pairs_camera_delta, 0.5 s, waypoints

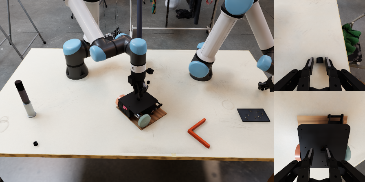R 7 5 1223, 0 76 65, 63 50 -59, 33. L 782 -23 1419, 1 25 97, 100 1 -2, 32. Camera 937, 0 -76 -65

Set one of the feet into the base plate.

R: position x=-21 y=-79 z=+71 rotation rx=+0.4 ry=-1.2 rz=-1.1 | L: position x=+0 y=-9 z=+6 rotation rx=-21.9 ry=-0.1 rz=+0.1
